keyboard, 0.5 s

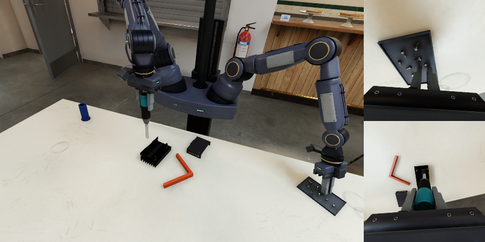R -111 380 631, 0 100 0, -87 0 50, 34. L 611 638 486, 11 94 -33, 96 -1 30, 11. Base. Camera 1420, 3 57 82, 100 -6 0

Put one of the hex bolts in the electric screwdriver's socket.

R> x10 L> f4 j1 x11
